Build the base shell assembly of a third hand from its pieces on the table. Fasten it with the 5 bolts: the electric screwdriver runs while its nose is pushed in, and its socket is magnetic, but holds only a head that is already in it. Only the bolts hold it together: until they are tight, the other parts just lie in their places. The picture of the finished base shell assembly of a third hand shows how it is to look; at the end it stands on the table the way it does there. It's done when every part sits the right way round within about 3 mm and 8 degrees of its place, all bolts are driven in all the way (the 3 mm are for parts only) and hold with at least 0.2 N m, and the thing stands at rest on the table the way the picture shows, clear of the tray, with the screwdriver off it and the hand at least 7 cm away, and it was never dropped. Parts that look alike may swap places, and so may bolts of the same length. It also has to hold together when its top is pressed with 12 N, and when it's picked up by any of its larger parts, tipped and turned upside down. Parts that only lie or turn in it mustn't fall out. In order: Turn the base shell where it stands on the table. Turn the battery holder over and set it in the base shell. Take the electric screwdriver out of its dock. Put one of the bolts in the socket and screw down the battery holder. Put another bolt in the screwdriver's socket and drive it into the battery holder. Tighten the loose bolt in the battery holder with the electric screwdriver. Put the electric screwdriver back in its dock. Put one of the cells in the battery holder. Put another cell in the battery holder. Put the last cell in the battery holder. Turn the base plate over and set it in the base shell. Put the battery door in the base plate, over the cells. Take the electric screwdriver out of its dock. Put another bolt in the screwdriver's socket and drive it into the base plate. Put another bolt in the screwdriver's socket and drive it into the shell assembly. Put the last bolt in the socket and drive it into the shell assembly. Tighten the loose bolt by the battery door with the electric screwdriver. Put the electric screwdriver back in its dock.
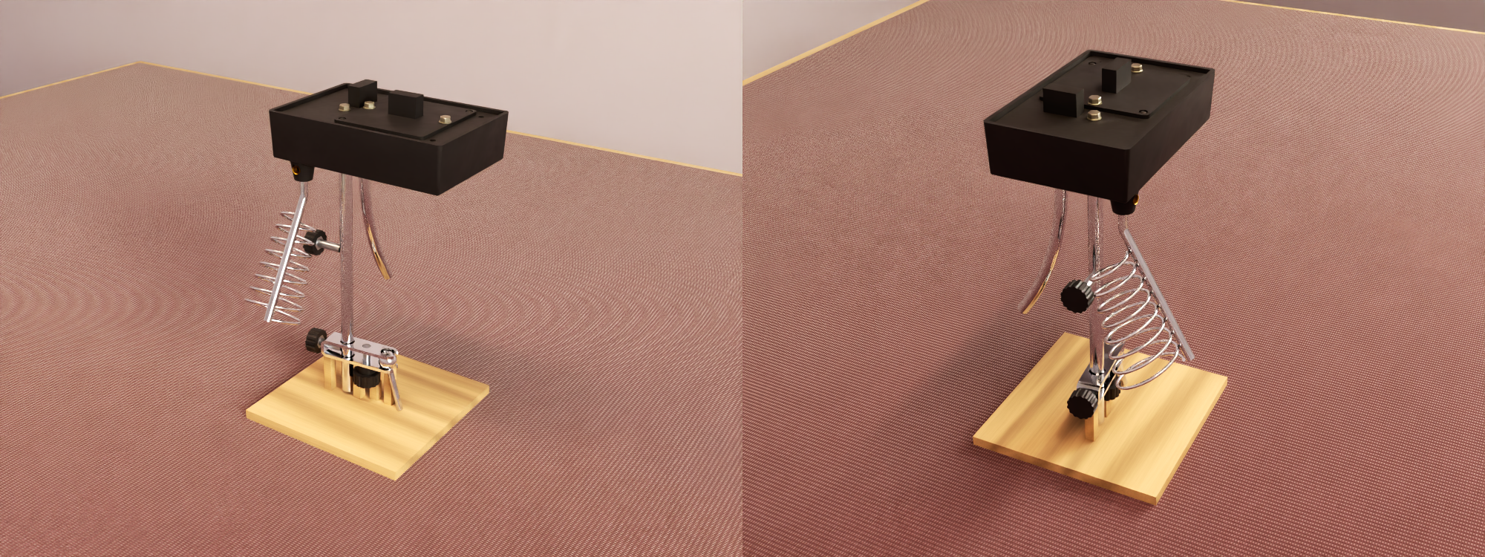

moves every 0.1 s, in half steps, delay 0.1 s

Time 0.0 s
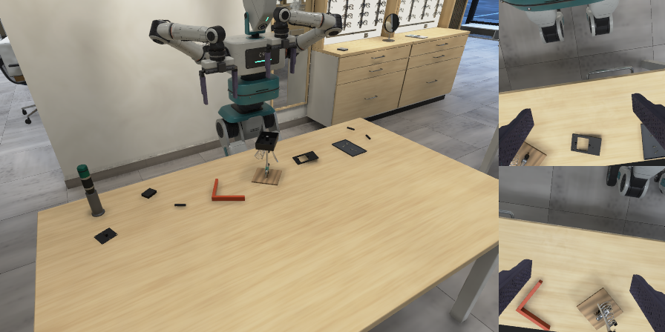C532 R466626585501600499587500549128e402560623 L535616641500600500587500549128e600565674

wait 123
L504500501500498500500
L520504511499486502500
L542508520498472506500
L564508529497458509500
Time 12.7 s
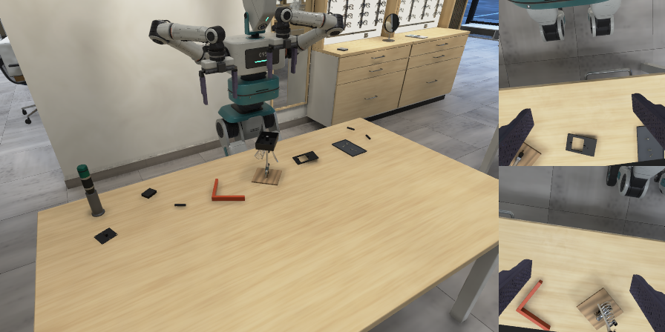C532 R466626585501600499587499549128e402560623 L538616643499600499583501555128e602565675

L579508536496448511500
L586508541498442514500
L586508541499440515500e569528609
L584510538501440515500
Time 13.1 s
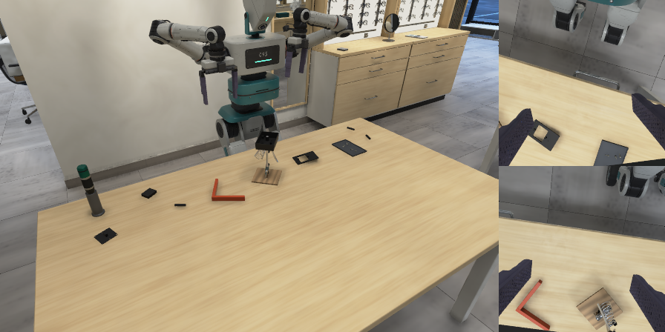C532 R466626585501600499587499549128e402560623 L558619652489599494549511587128e622572699

L583510536503442516500
L583514536505442516500
L585516536505442516500
L586516539507442517500
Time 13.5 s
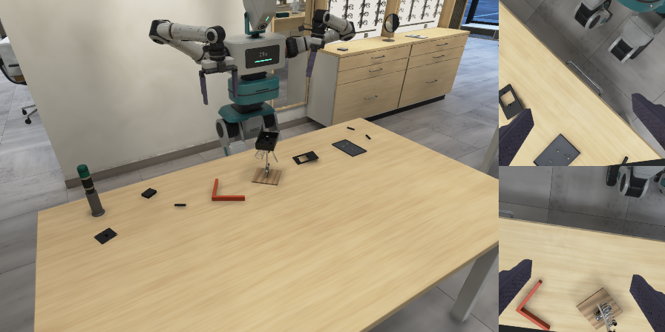C532 R466626585501600499587499549128e402560623 L576622660480597489504512599128e631583724

L586516541507442517500
L584514538510444516500
L577512534510450516500
L559508526506462513500
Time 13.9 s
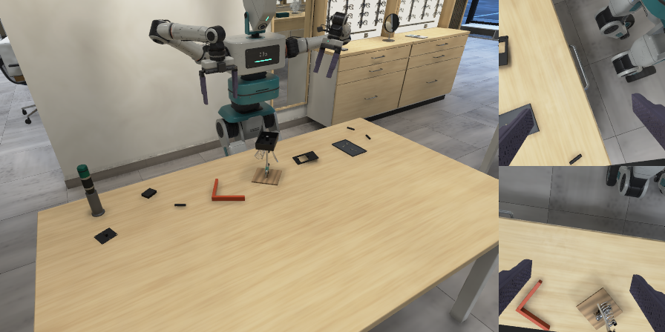C532 R466626585501600499587499549128e402560623 L592624667473595485465505594128e631591740

L539506517506476508500
L516504508
L504502501503498499500
L500500500501500498500
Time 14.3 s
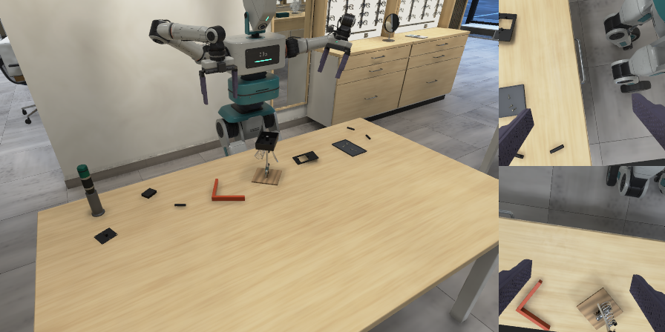C532 R466626585501600499587499549128e402560623 L599626670470594483451500587128e629595748

hold
hold
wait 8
B500500499
R496500501 L499500497 B500500495
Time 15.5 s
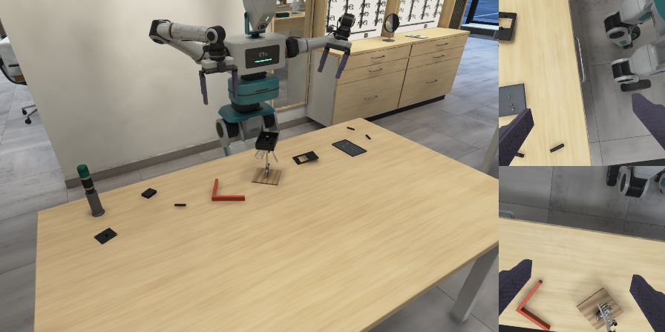C532 R466626585501600499587500549128e402560623 L599625670470594483451500587128e629595748

R491500503500502500500 L496500492500502500500 B500500489
R484500503500504500500 L494500485500504500500 B500500484
R480500504500504500500 L495500484500504500500 B500500479
R479500506500504500500 L493500483500504500500 B500500473
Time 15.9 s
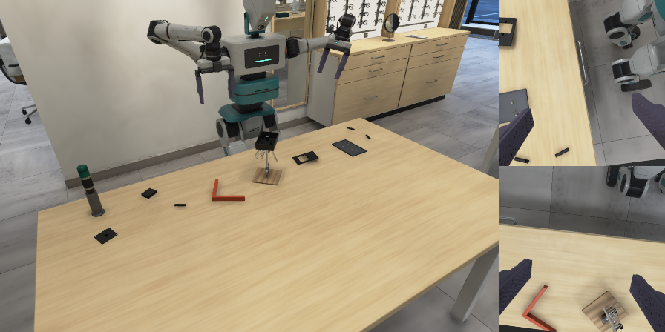C532 R461626587501600499589500545128e397561626 L597625666470594485455500589128e631594742

R480500508500506500500 L493500483500504500500 B500500467
R480500508500506500500 L491500482500506500500e501488484 B500500463
R481500506500504500500 L490500484 B500500458
R480500508500504500500 L492498487500504500500 B500500453
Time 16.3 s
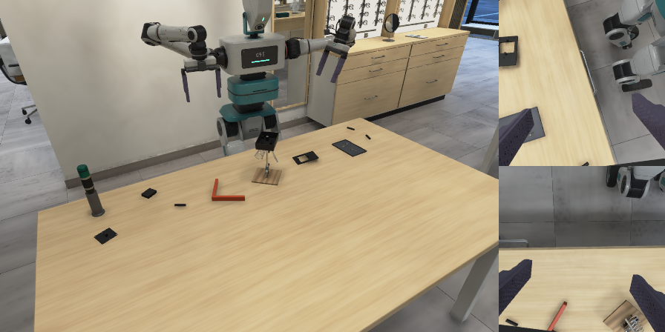C532 R445626592501600499595499532128e386565639 L591626653468594489468500595128e634592725

R482500509502504501500 L492500487500504500500 B500500449
R484500510501504503500 L490500486498504499500 B500500445
R486500510499504502500 L489500488498504499500 B500500440
R486500510500504500500 L490500491500504500500 B500500436
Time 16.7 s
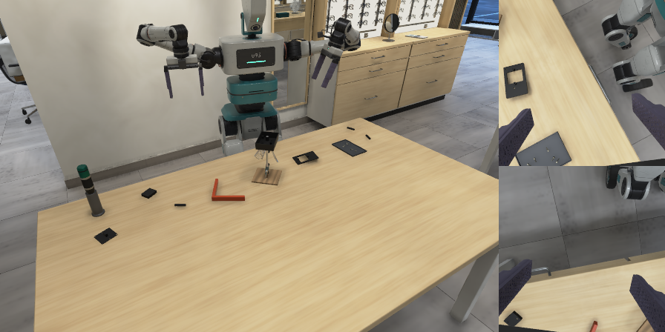C532 R424626604501600499599499514128e374568659 L579625636466594495486500599128e635591700

R486500510500504500500 L490500491500504500500 B500500433
R489500509500504500500 L490500491 B500500430
R491500510 L492500493500502500500 B500500427
R492500510502502501500 L491500495500504500500 B500500424
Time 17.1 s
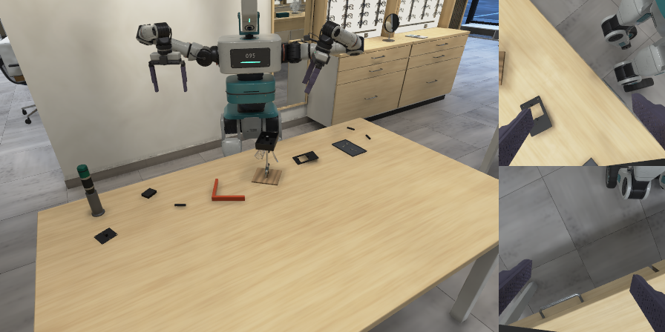C532 R402626624501600498599499490128e365573688 L560625619466594503509500600128e629590669

R492500510 L491500495 B500500422
R495500509502502501500 L493500496 B500500420
R496500507 L494500498498502499500 B500500419
R498500508499502502500 L494500498 B500500417
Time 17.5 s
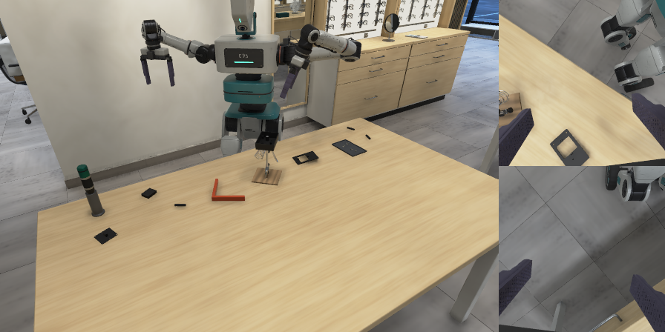C532 R384626651501600499594499465128e363575721 L535625605468594512534500594128e615589636

R498500506499502502500 L494500498 B500500416
R498500506 L496500499500500500500 B500500416
Re496508499 L498500499 B500500416
B500500416
